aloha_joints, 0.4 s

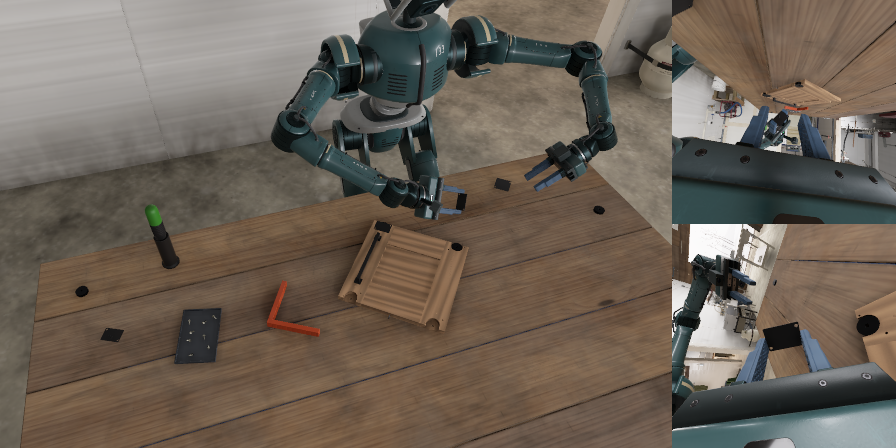R joints 91 41 -114 97 -8 30 -44, 470 -9 894, 2 92 -39, 59 -33 -74, 45. L joints 90 64 -103 89 -32 62 86, 477 221 912, -1 -83 -56, 99 -8 11, 42. Torso joints 322. Base. Camera 1299 -617 1847, -65 21 -73, 30 95 0
[1.575, 1.115, -1.790, 1.555, -0.556, 1.090, 1.502, 0.38, 1.588, 0.717, -1.983, 1.696, -0.146, 0.515, -0.759, 0.41, 0.322, 0.000, 0.000, 0.000]

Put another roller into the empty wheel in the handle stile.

[1.664, 1.118, -1.841, 1.433, -0.809, 1.244, 1.499, 0.38, 1.805, 0.583, -2.217, 1.678, -0.148, 0.475, -0.414, 0.31, 0.322, 0.000, 0.000, 0.000]
